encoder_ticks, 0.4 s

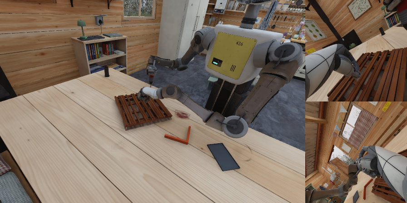R joints -20 37 19 120 142 -62 5, 375 -284 240, -17 97 16, 97 14 20, 0, tips 25 84 119, 26 83 97, 6 36 62, -12 33 59. L joints 39 12 -66 99 7 -42 41, 552 -213 97, 21 -40 -89, -55 70 -45, 0, tips 19 -46 122, 20 -57 123, 7 -47 74, -11 -44 66. Torso joints 730. Base. Camera 942 409 605, -50 -65 -57, -83 56 9
1815,2463,2264,3409,3660,1342,2110,0,25,84,119,26,83,97,6,36,62,-12,33,59,2486,2184,1302,3170,2131,1573,2519,0,19,-46,122,20,-57,123,7,-47,74,-11,-44,66,730,0,0,2048

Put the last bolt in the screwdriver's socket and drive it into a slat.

1815,2459,2263,3402,3663,1338,2108,0,28,96,109,25,77,96,6,39,60,-12,35,56,2487,2184,1302,3169,2131,1573,2519,0,20,-47,121,20,-55,122,7,-47,74,-11,-44,66,730,0,0,2048
